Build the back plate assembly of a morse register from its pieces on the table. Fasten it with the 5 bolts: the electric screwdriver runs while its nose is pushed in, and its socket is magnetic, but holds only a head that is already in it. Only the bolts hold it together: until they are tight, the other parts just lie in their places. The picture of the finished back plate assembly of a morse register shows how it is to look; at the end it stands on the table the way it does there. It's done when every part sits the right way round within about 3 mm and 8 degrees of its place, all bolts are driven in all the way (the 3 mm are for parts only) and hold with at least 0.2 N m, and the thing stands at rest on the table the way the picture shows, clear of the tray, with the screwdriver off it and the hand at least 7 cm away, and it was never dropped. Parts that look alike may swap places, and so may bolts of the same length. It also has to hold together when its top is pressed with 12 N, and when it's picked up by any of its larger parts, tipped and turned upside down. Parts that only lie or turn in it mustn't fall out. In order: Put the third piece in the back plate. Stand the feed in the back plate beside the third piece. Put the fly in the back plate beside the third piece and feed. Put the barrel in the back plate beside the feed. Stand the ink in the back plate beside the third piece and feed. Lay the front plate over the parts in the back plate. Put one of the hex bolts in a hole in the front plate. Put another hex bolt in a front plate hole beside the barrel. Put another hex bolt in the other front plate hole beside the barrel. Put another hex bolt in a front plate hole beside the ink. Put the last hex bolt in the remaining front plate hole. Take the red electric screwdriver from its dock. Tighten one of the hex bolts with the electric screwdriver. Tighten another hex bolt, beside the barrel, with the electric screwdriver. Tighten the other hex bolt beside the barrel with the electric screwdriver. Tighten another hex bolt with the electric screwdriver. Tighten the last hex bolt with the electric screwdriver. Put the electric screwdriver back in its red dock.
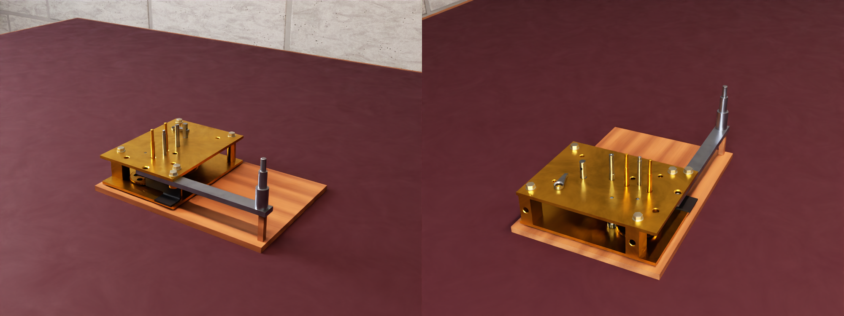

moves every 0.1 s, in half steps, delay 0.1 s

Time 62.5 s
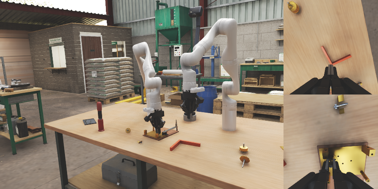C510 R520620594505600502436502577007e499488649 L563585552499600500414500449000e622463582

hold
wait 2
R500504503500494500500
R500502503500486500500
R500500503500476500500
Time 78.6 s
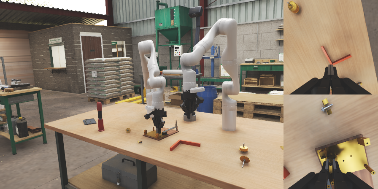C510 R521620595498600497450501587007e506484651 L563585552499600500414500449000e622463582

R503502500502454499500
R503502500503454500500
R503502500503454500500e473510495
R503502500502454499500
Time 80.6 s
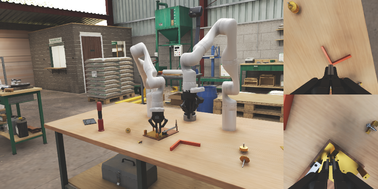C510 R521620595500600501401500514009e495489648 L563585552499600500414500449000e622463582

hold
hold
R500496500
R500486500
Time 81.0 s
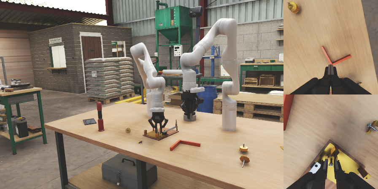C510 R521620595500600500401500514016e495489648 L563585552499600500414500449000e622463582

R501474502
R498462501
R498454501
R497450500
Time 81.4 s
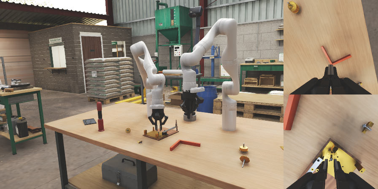C510 R521613595500600500401500514016e495485652 L563585552499600500414500449000e622463582

R497452502500500500540
R497464502500500500540
R500476500500500500540
R500490500502500499524
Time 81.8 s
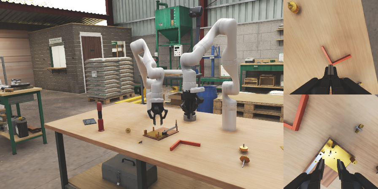C510 R521605596500600500401500514054e495482656 L563585552499600500414500449000e622463581

R500496500500500500500
hold
hold
hold
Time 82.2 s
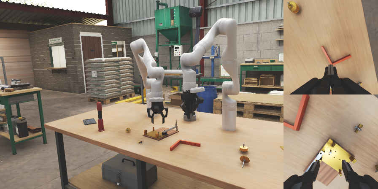C510 R521605596500600500401500514056e495482656 L563585552499600500414500449000e622463582

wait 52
L502500499500500500514
L510504490500490500507
L524508476500474500512
L541518458500456500500
L555526447500442500515
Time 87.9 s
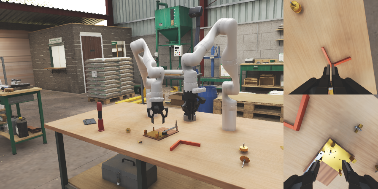C510 R521605596500600500401500514056e495482656 L566587548499600500421500438004e623463581

L563532441500434500500
L563534441500432500508
L563534438500432500500
L563534435500432500507
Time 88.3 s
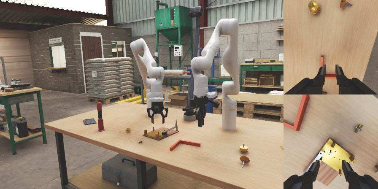C510 R521605596500600500401500514056e495482656 L579593536500600500458500409027e624465577

L562532433500432500500
L562534436500434500507
L562534436499434498500
L563534438499432498507
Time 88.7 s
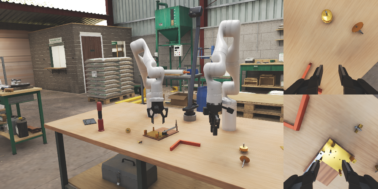C510 R521605596500600500401500514056e495482656 L592601522500600501507501400042e624468569

L565532436498432501500
L565530436498434501507
L563528435499434498500
L562530436500434500503
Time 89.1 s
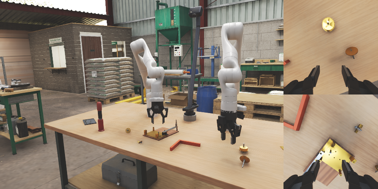C510 R521605596500600500401500514056e495481656 L605607509500600500553500415058e624473561

L558528444500442500500
L546522459500454500500
L525514477499472498500
L513506490
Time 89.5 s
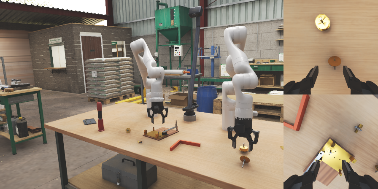C510 R521605596500600500401500514056e495482656 L615612499500600501580501440062e625478555

hold
hold
hold
hold
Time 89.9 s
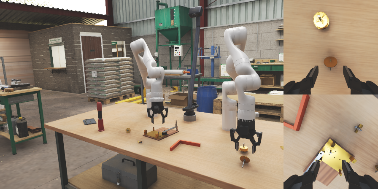C510 R521605596500600500401500514056e495482656 L617613498500600500583500444062e625479554

hold
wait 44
L500508500
L497520500
L498534501
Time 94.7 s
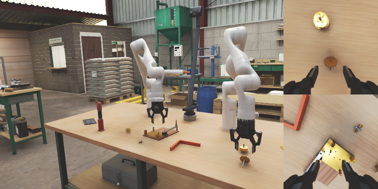C510 R521605596500600500401500514056e495482656 L617614498501600500583500444062e625479553

L498540501498502501500
L500538503
L498534501
L500526500500500500500
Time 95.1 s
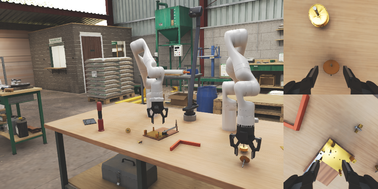C510 R521605596500600500401500514056e495482656 L616622498500600500582500443062e624483549

L503520500
hold
L502504499
hold
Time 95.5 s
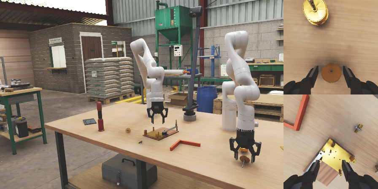C510 R521605596500600500401500514056e495482656 L617625498500600500582500443062e624484548

L500500500500500500460
L500500500500500500460
L500500500500500500460
L500500500500500500460
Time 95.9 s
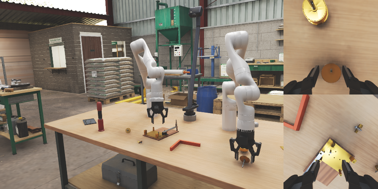C510 R521605596500600500401500514056e495482656 L617625498500600500582500443044e624485548

L500500500500500500490
L500498500500500500490
L500498500500500500490
hold
L500500500
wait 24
L500488500
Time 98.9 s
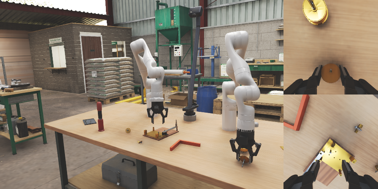C510 R521605596500600500401500514056e495482656 L617625498500600500582500443043e624484548

L500470500e495486517
L492448503501502502500
L482438516504506505500
L460444537507514509500
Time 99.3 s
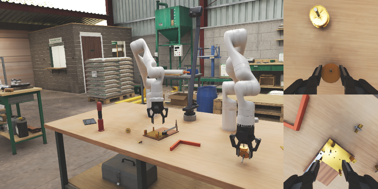C510 R521605596500600500401500514056e495482656 L615616500498600501581502442043e625479553

L438460557511524514500
L426476571516530518500
L426478571516530520500
L424480572516530520500
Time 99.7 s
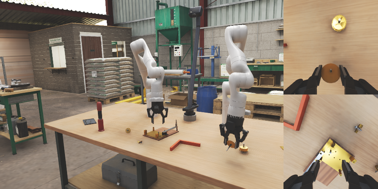C510 R521605596500600500401500514056e495482656 L603610511490599510570514429043e627476557

L417480573516530520500
L413482574518530519500
L414486572519530521500
L416484574517530522500
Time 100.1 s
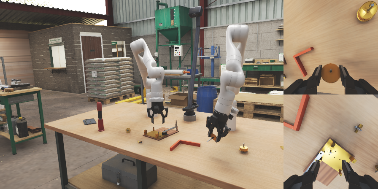C510 R521605596500600500401500514056e495482656 L583605528479594526547533418043e628476557

L419478574516530523500
L419472574514530524500
R500500500500500500503 L417472576515528526500
R499492498498498497503 L417470576514528527500
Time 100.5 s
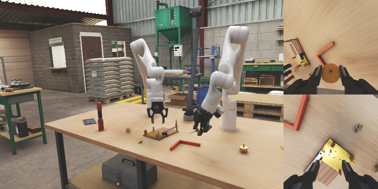C510 R521605596500600500401500514056e495482656 L566600544471586541521548415043e628478554

R497480500495494491492 L420470576511526530500
R490476503489486483500e443488537 L425474569509522528500
R485484510485480474500 L436482561508518527500
R480490510481476469487e388506555 L442488553509516524500
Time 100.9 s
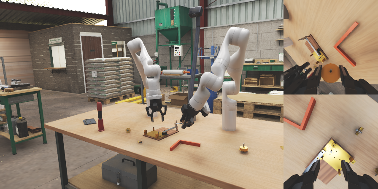C510 R519601596511599493401511504049e485480663 L551595558463577552497555416043e627480551

R480490510478474466500 L447488549507514522500
R481494512478474466500e359544557 L446484548507514522500
R483494514477474465493e343572560 L444482549506514523500
R483490514473474463500e328606569 L441484551507516525500
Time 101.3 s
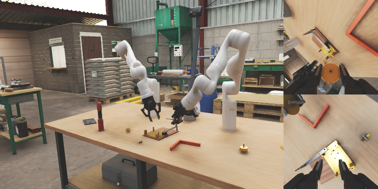C510 R516599599535592483407532482034e458487674 L539592569457568560479557420043e626485547

R478490515469472461493e323642579 L436484555505518526500
R477490513465472462500e336670583 L436484561507518528500
R477488513464476464500 L439482561507516525500
R481490512464478464494e399670575 L443484557507516525500
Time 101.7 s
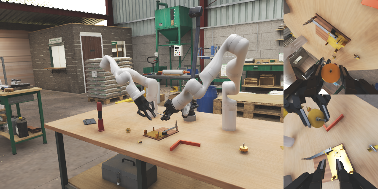C510 R511597602561574472423546456027e426517691 L526588581454557568458554427043e621492541

R489494509464478464500 L450484550505514522500
R497502505464478467500 L460488539506510518500
R513508497473484475500 L475492523504506512500
R528518491487492487500 L489498509
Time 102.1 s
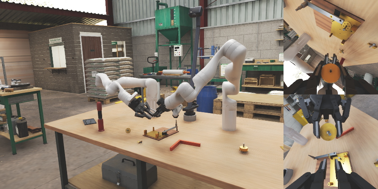C510 R510596603579552467441548435020e414549701 L517586590454548574445550433043e616499537

R533518487
R527516489
R516510495
hold
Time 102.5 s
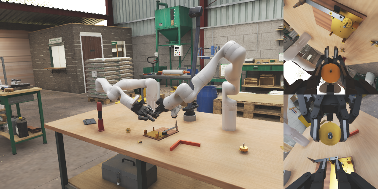C510 R516599600580550467443548433020e415552696 L517586590453548574445550433043e616499537

R500502500500500500500 L500500500
hold
hold
hold
hold
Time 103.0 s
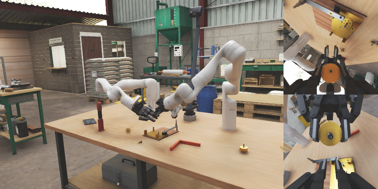C510 R516600600580550467443548433020e415553696 L517586590453548574445550433043e616499537

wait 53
R498502501500498497500
hold
R498502501500498497500
hold
hold
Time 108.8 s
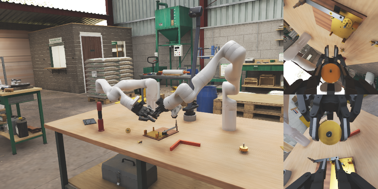C510 R515600601582548468445549433020e415555696 L517586590453548574445550433043e616499537

hold
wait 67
R497498502
R485490507
R472480509
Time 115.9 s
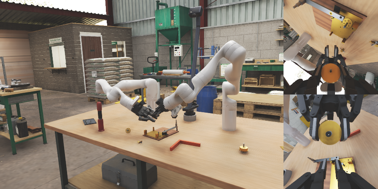C510 R515600601582548468445549433020e415555696 L517586590453548574445550433043e616499537

R459470509e492494529
R458464505
R470458491
R489452476
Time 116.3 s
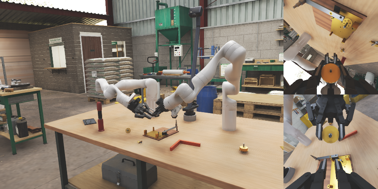C510 R507593602581548468444549433020e414552701 L517586590453548574445550433043e616499537

R504456466
R506460465500500500500
R508468468
R506474475
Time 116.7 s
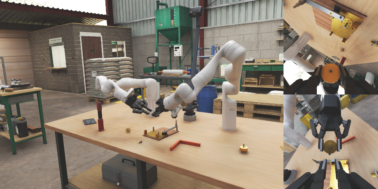C510 R507584596582548468445549433020e416546695 L517586590453548574445550433043e616499537

R505480483
R504486489
R502494493
hold
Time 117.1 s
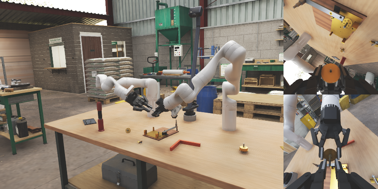C510 R508581593582548468445549433020e417544693 L517586590453548574445550433043e616499537

hold
R500500500499500498480
hold
hold
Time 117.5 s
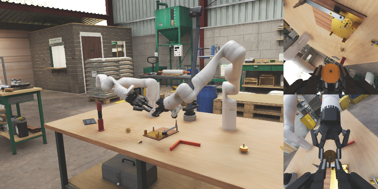C510 R508580592582548468445549432020e417545692 L517586590453548574445550433043e616499537

hold
L501498502
hold
hold
hold
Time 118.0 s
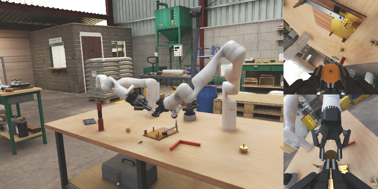C510 R508580593582547468445549432004e417545692 L517586589453548574446550433043e616499537

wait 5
L501498502500502500516
hold
hold
hold
R501498502 L502500496
